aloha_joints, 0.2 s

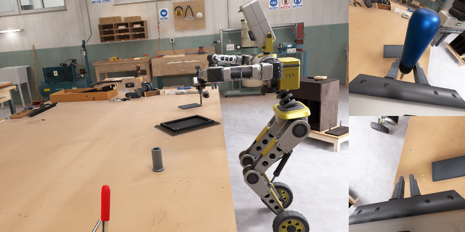R joints 66 82 -57 120 -88 100 -83, 346 -361 123, -1 0 -100, 87 49 -1, 14. L joints 92 16 -96 97 -94 25 6, 440 -169 166, 17 -84 -52, -98 -20 1, 34. Torso joints 303. Base. Camera 369 1837 521, 12 -96 -26, -99 -10 -8
[1.600, 0.276, -1.677, 1.696, -1.648, 0.442, 0.112, 0.31, 1.146, 1.433, -0.989, 2.087, -1.537, 1.742, -1.445, 0.13, 0.303, 0.000, 0.000, 0.000]

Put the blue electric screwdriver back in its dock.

[1.606, 0.300, -1.680, 1.714, -1.669, 0.443, 0.136, 0.22, 1.151, 1.397, -0.987, 2.075, -1.548, 1.752, -1.440, 0.13, 0.303, 0.000, 0.000, 0.000]
